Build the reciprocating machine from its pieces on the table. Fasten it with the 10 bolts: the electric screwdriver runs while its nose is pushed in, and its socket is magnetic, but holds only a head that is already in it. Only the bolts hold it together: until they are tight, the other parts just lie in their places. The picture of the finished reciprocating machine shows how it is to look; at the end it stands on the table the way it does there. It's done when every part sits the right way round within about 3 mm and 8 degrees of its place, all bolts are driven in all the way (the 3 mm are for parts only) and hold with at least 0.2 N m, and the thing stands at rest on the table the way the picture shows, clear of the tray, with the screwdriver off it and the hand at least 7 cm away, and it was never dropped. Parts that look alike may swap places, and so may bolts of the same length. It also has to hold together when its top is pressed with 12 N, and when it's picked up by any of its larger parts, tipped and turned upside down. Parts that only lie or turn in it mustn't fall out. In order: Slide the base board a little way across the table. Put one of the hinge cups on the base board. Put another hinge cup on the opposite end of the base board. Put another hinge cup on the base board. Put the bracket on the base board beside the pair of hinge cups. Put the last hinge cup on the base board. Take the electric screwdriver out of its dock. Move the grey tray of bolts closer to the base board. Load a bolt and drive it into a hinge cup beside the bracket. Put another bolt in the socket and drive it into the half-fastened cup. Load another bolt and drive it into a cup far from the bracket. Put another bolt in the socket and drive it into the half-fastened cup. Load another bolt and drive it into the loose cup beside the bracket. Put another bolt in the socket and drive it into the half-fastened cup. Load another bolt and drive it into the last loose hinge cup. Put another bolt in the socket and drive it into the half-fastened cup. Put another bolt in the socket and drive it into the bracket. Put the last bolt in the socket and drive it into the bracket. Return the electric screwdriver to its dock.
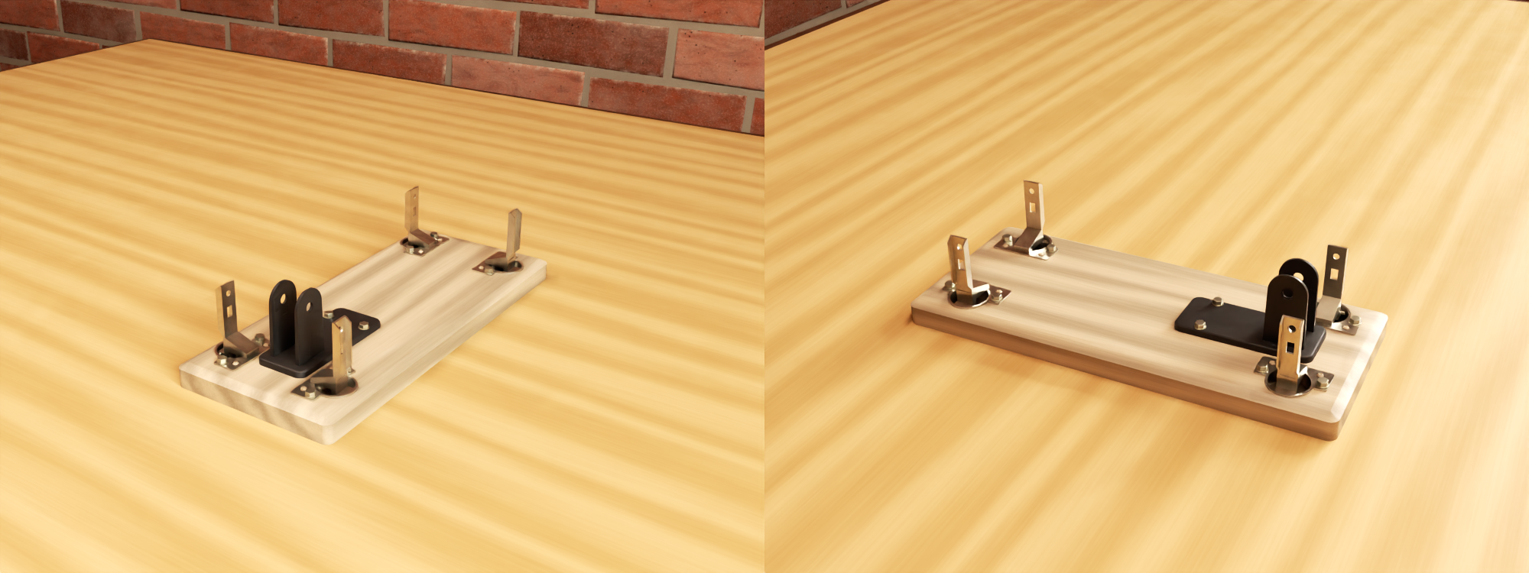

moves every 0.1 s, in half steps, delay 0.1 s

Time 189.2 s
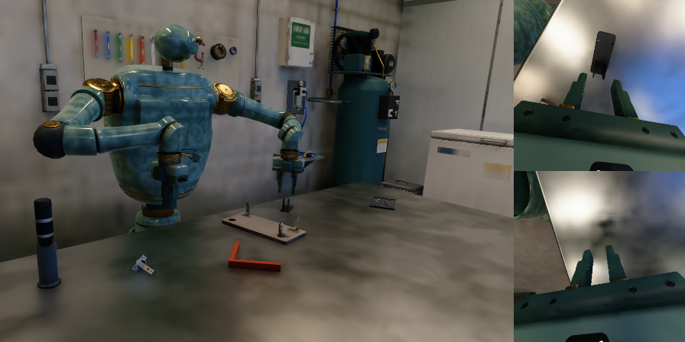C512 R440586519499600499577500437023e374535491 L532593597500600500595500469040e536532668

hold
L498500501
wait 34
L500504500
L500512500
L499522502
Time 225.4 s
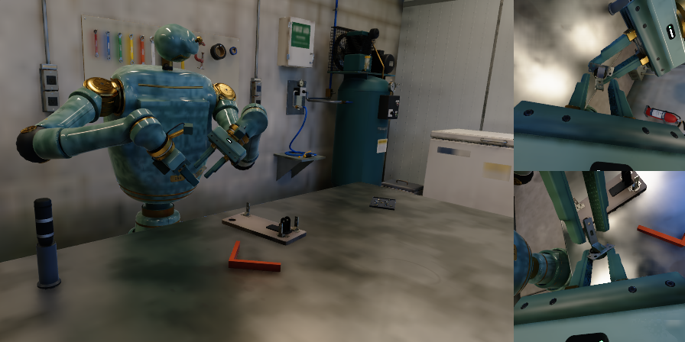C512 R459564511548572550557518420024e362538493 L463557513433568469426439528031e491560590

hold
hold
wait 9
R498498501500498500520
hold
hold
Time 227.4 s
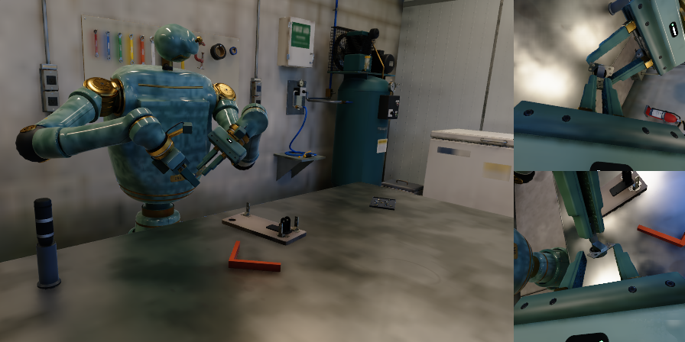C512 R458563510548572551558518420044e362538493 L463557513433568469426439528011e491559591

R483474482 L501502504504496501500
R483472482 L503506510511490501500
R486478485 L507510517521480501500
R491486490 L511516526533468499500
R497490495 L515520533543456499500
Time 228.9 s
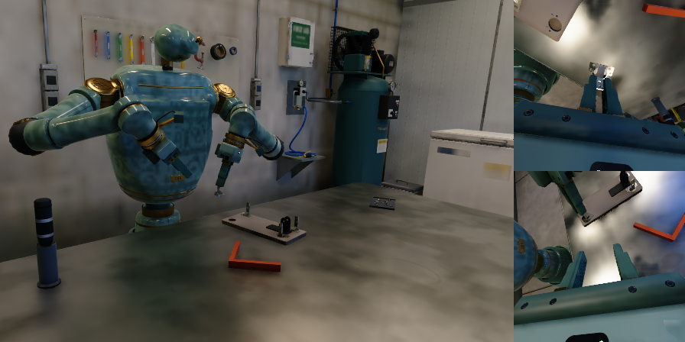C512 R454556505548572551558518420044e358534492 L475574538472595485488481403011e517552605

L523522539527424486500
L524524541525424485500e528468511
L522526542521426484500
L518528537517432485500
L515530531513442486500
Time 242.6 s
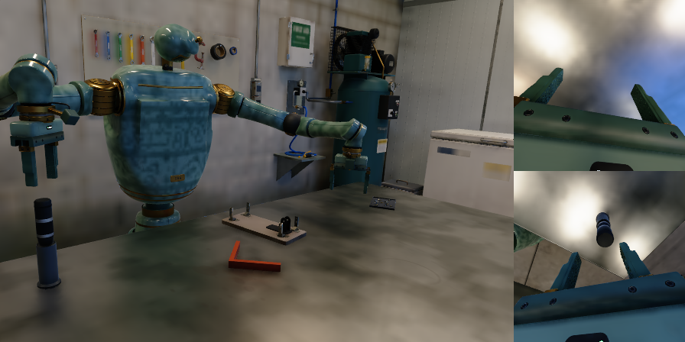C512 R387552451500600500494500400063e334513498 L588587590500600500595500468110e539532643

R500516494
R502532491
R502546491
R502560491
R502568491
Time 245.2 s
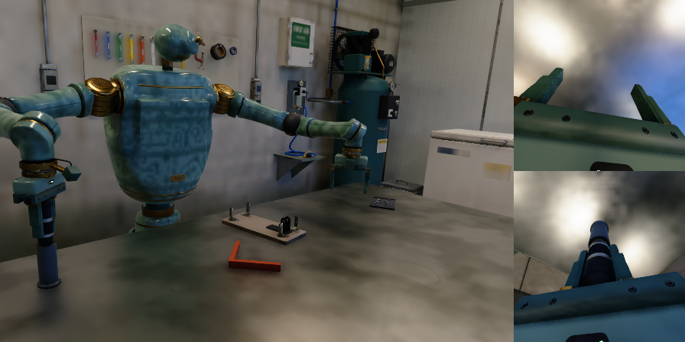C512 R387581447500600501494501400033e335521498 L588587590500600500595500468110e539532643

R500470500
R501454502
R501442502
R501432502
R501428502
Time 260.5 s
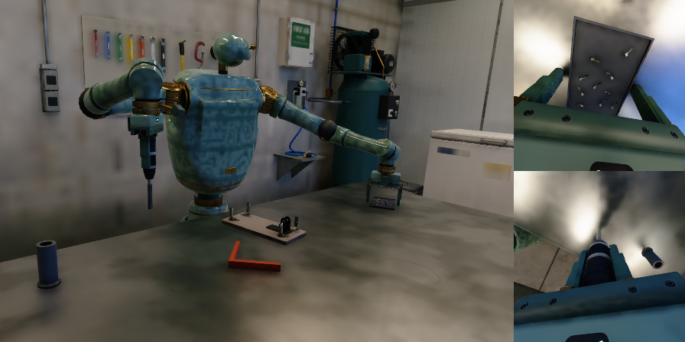C512 R434549488500600500494500400033e382513537 L636610631500600500593500463096e582541677

L501498502500500500490
L501498502500500500490
L501498502500500500490
hold
hold
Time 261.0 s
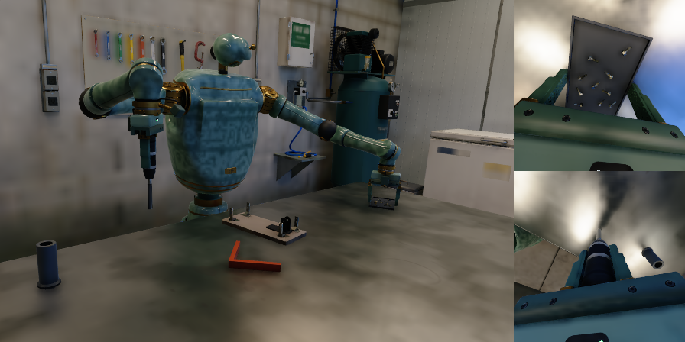C512 R434549488500600500494500400033e382513537 L636610631500600500593500463096e582541677

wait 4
L501496502
L501490502
L501478502
L500462500
L495452497
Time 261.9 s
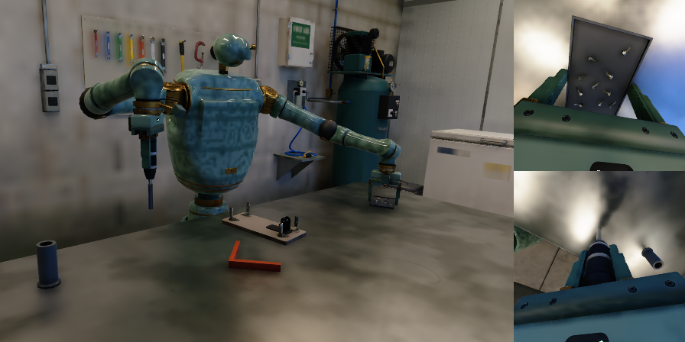C512 R434549488500600500494500400033e383513537 L636608632500600500593500463096e582541678

L490446494
L480452487
L466464480
L451480472
L439488467
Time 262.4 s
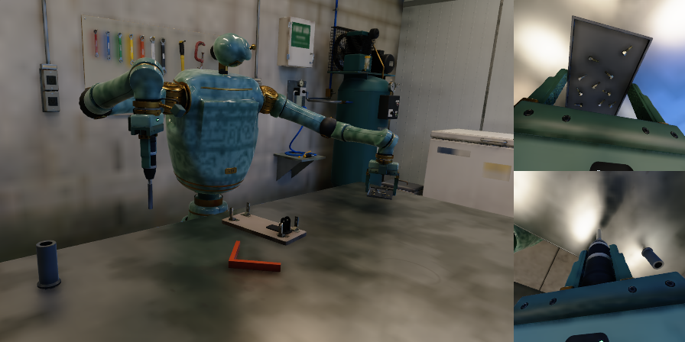C512 R434549488500600500494500400033e382513537 L630598628501600500593500463096e583538683

L431492460
L430492463
L430492463
L431496460
L431496460
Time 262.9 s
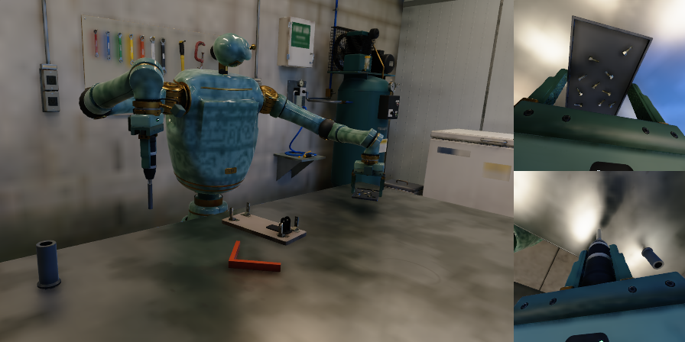C512 R434549488500600500494500400033e382513537 L613598618501600500593500463096e583540684

L428494461
L428494461
L429494459
L431494458
L431492460
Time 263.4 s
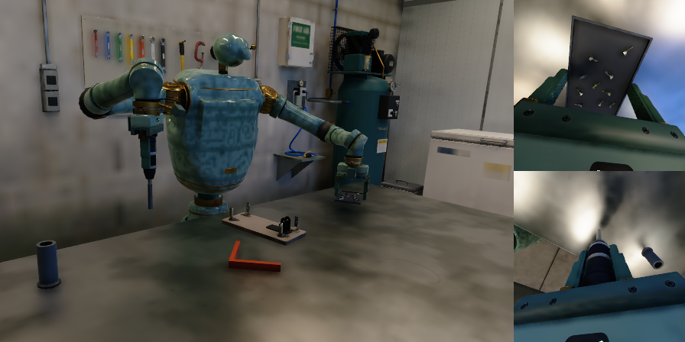C512 R434549488500600500494500400033e382513537 L592599606500600500593500463096e581543677

L430492463
L430492463
L428494463
L431494465
L436498470
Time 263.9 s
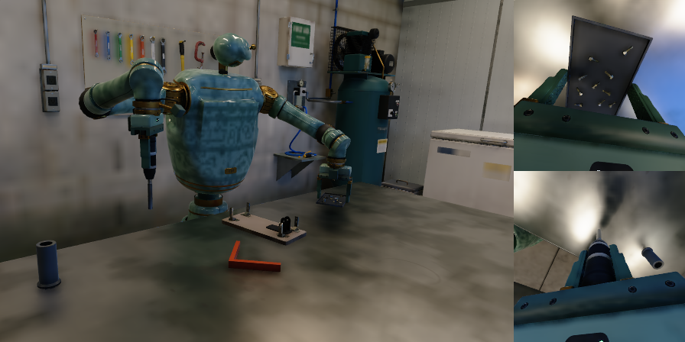C512 R434550488500600500494500400033e382513537 L574599597500600500593500463096e579544670

L445502471
L456512476
L468520482
L479526491
L491528498
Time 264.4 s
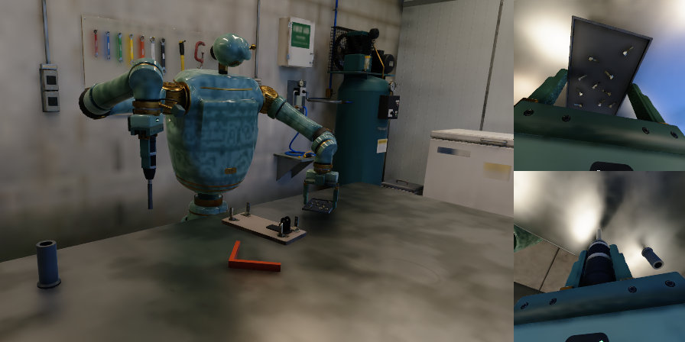C512 R434550488500600500494500400033e382513537 L562604589500600500593500463096e574549661

L499524502
L501516504
L499508502
L499500502
L499496502
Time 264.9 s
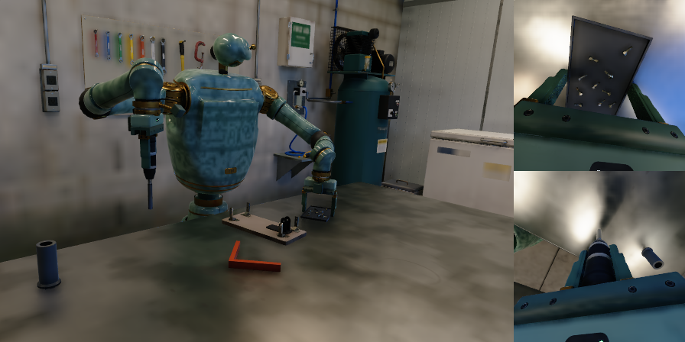C512 R434550488500600500494500400033e382513537 L562610590500600500593500463096e572551661

L501496502500500500514
L501502502
L499502502
hold
hold
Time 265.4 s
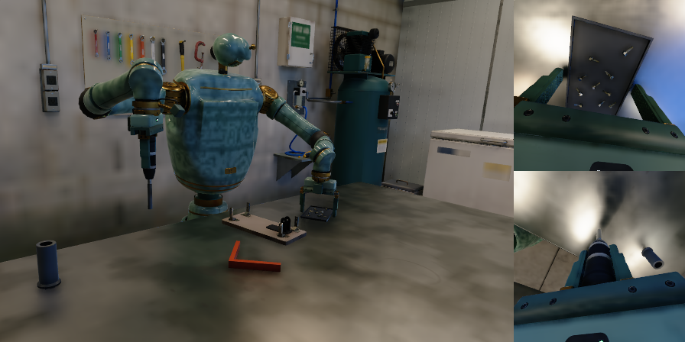C512 R434550488500600500494500400033e382513537 L562610590500600500593500463110e572551661

L500494500
L500486500
L501472502
L501458502
L501448502
L501438502
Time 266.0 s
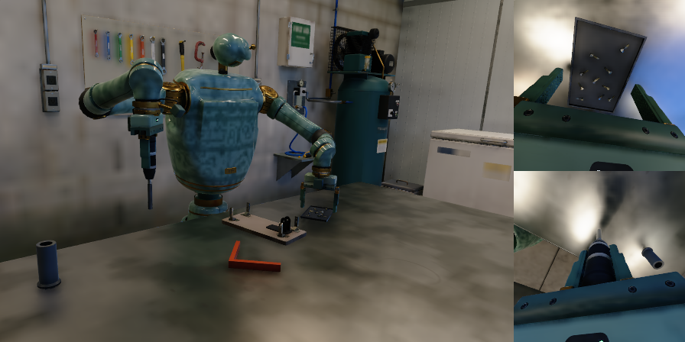C512 R434550488500600500494500400033e382513537 L562605590500600500593500463110e574549661

L499436502
L499442502
L501456502
L500468500
L500482500
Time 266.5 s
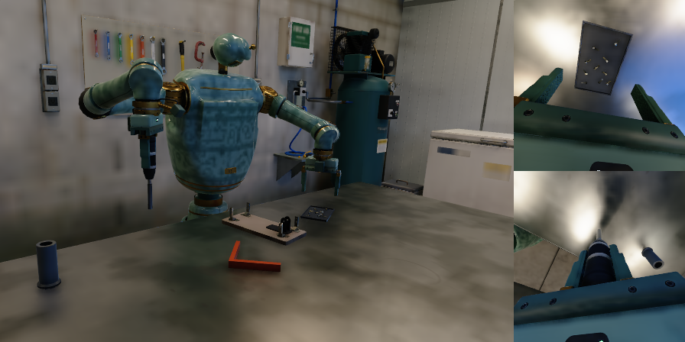C512 R434550488500600500494500400033e382513537 L562589590500600500593500463110e578540660

hold
hold
hold
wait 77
L501498502500500500474
L501500502500492500500
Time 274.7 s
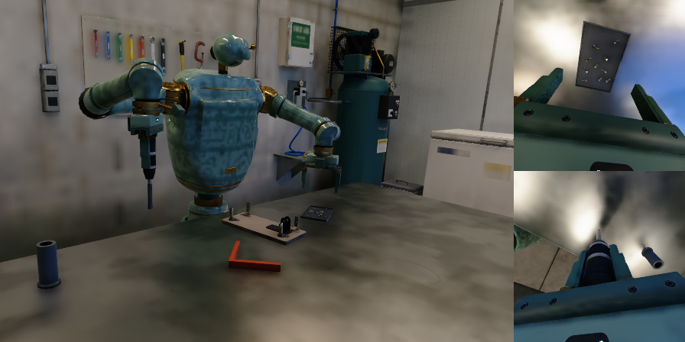C512 R434549488500600500494500400033e382513537 L562587590500600500593500463110e579539660

L499502504498482501460
L500506508498466501474
L501510512500448500463
L504514514500430500500
L502518516500418500476e504502515
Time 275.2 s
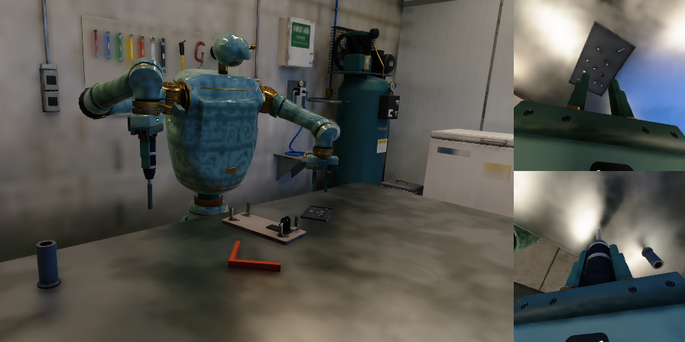C512 R434549488500600500494500400033e382513537 L562589591500600500600500495032e579538662

L503518518500412500500
L503518520500412500500
L503522518500420500500
L502530516500430500500
L501532512500448500500
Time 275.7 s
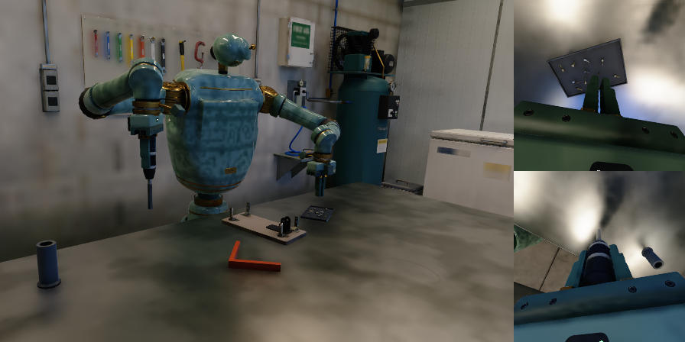C512 R434549488500600500494500400033e382513537 L563595596501600500574499568005e581538666

L500532508498466501500
L498528507498482501500
L499522504500494500500
L499512502
L498504501
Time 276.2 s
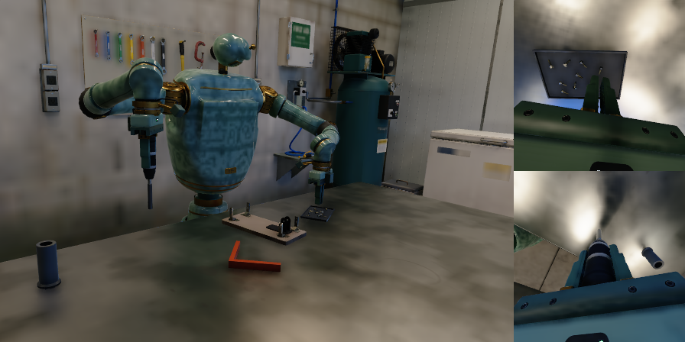C512 R434549488500600500494500400033e382513537 L563603597500600500556500583005e580541668

hold
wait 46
L501500502
L501506502
L501512502
L501518502
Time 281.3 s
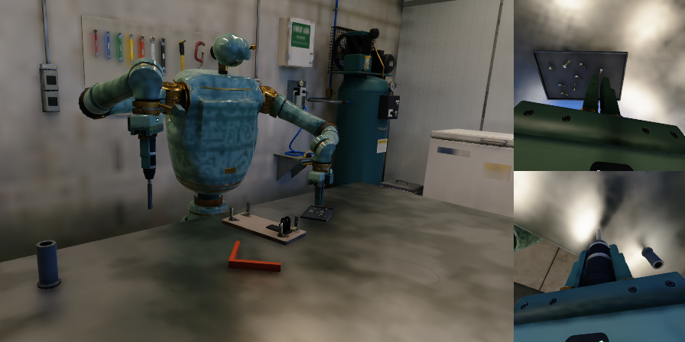C512 R434549488500600500494500400033e382513537 L563604597500600500556500583005e580542668

L502522501
L502520501
L501514502
L500510500
L500508500
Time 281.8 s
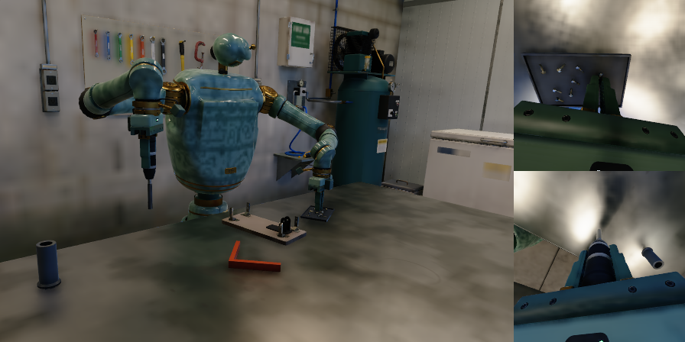C512 R434549488500600500494500400033e382513537 L564609598500600500556500583005e578544668

hold
hold
L501504502500498500495
hold
L501504502500500500500
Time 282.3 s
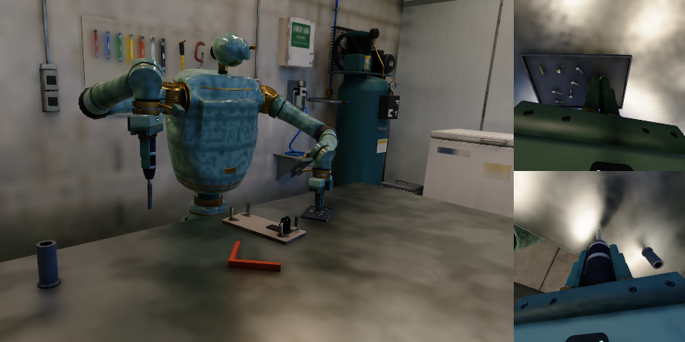C512 R434549488500600500494500400033e382513537 L564610597500600500556500583002e578545668

hold
hold
hold
hold
hold
hold
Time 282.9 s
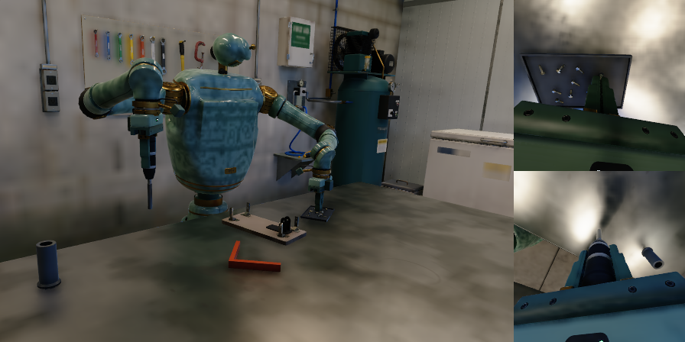C512 R434549488500600500494500400033e382513537 L564610597500600500556500583002e578545668

hold
hold
R503496503 L501502502
R508496508 L499494502
R519496518 L498482501500502500500
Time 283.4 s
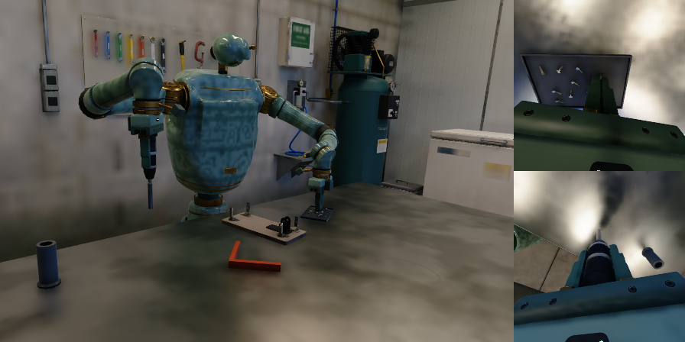C512 R434549489500600500494500400033e382513537 L564610597500600500556500583002e578545668

R535496530 L498468499498508499500
R550496540 L495460495493516498500e506492507
R565496551 L489462489489532497500
R574496559 L483470482484548494500
R574496559 L479480477478564489500
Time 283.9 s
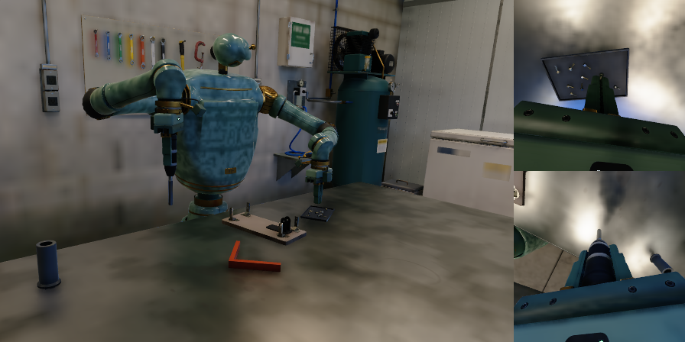C512 R447549499500600500494500400033e386513535 L562601595502600493571503570002e580543669

R571494557 L476490473476574486500
R572494559 L474492472474578482500
R572496559 L472494472475578478500
R575496556 L474494472474578474500
R577496556 L472492472475576469500
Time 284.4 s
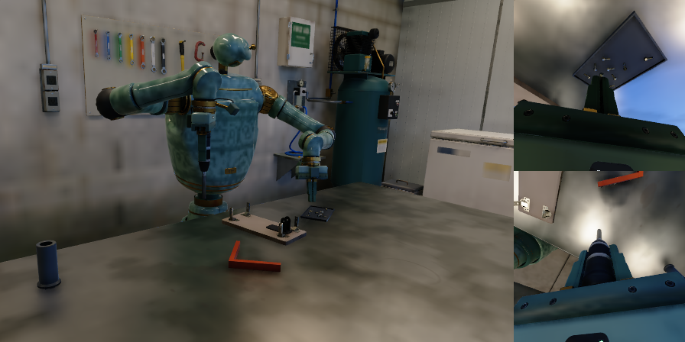C512 R467549515500600500494500400033e397513531 L555598588505595469600497506002e578546672

R575496556 L472492472476574463500
R572496559 L471490470475574459500
R571494557 L471490470476572457500
R571496557e574498497 L472490472477568452500
R571496557 L472490472478564450500
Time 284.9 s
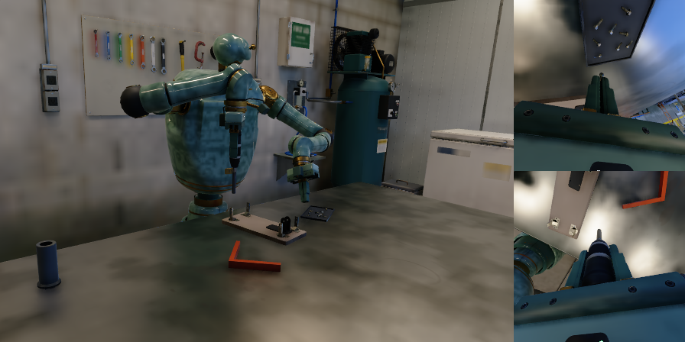C512 R488548530500600500494500400033e416510527 L547596580507582444573457447002e577550675

R571496557 L472490472479562446500
R573494557 L470488473478560442500
R573496557 L470488475478556440500
R574498559e582498519 L473490476479552437500
R574496559 L472490474480550433500
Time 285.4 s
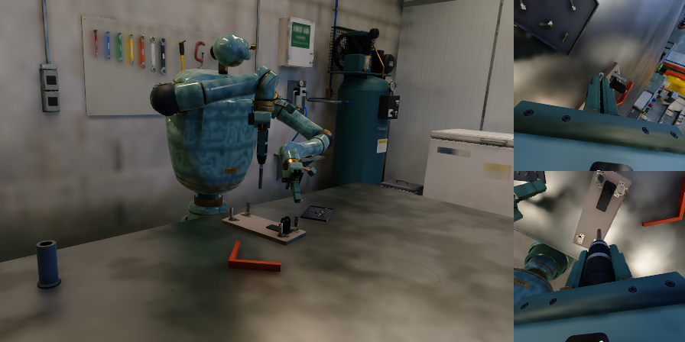C512 R508548546499600500494500400033e437508529 L540594572510564424502423436002e576550673

R566494553 L472488474479546431500
R555494543 L473488476481542429500e497492474
R537494531 L471488477480538427500
R522496519 L472488474480536425500
R508498506 L471488477481530422500
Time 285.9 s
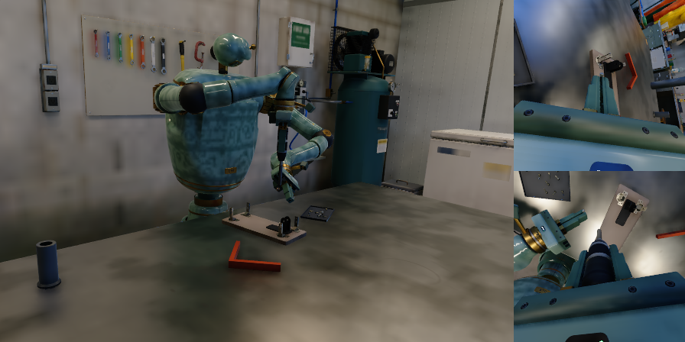C512 R523547558500600500494500400033e455507536 L532591565511541409430439464002e575550666

R502498501 L473486476481526422500
L474488480484520432500
L477490483487516443500e488494464
L484492488489510458500
L490494492493506473500
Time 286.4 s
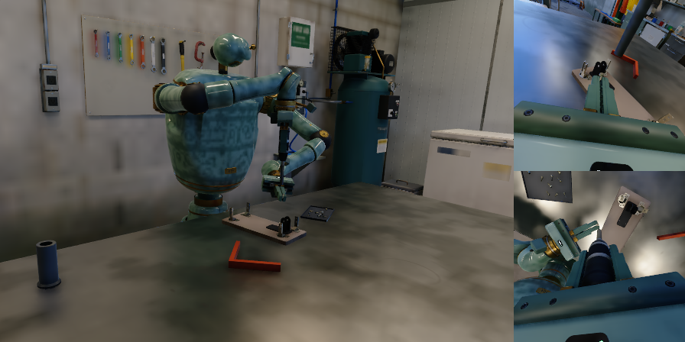C512 R524547558500600500494500400033e457507536 L526588559511519402401492487002e571550656

hold
L500498500499500498500
L501500502
hold
hold
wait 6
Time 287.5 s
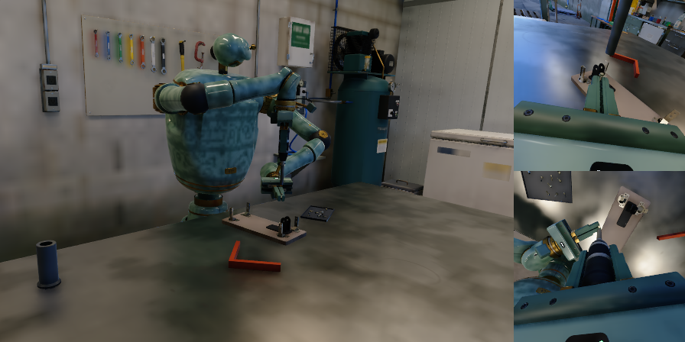C512 R524547558500600500494500400033e457507536 L525587558511516402401500489002e570550654

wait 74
R498502501
R500512500
R502520501
R502524501
R501522502e502524501
R498514501
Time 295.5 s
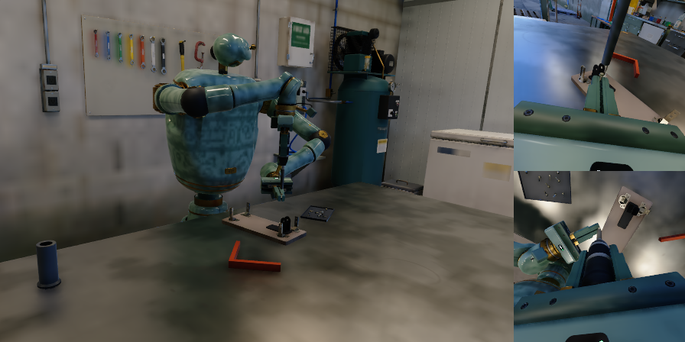C512 R524553558500600500494500400033e457512537 L525587558511516402401500489002e570550654

R500508500
R501506502
R501506502
R500506500
R498508501
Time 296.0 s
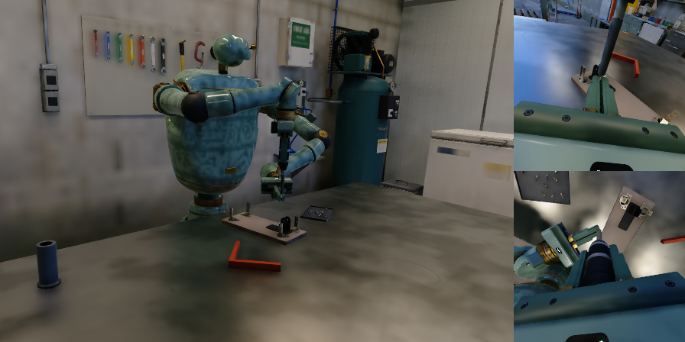C512 R525556558500600500494500400033e457514537 L525588558511516402401500489002e570550654

R498510501
R500510500
R500510500
R500508500
hold
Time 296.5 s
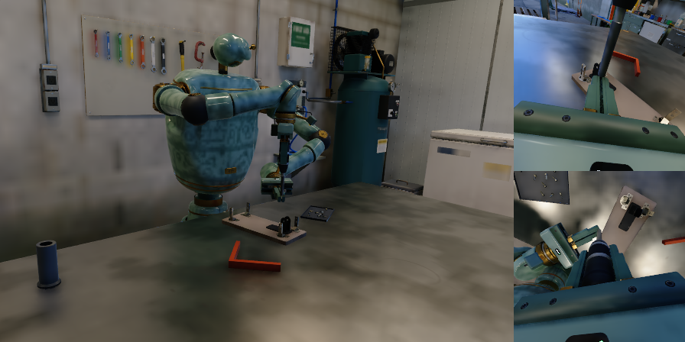C512 R525557558500600501494501400033e457515537 L525588558511517402401499489002e570550654

R500502500 L498492501
R499498502
R499494502
R499492502
hold
